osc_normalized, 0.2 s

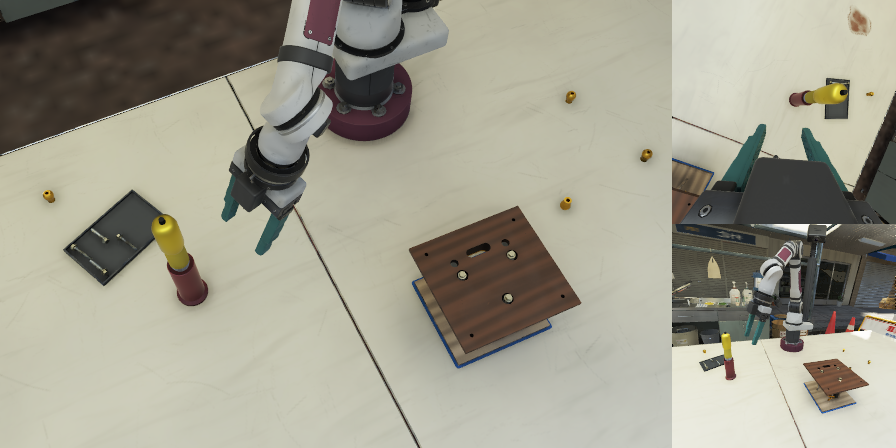R 273 -310 218, -10 -29 -95, -91 -35 20, 52. Camera 719 -395 1005, -45 21 -87, 43 90 0

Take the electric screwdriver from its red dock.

[-0.165, -0.165, -0.031, -0.082, -0.211, -0.296, -0.29]
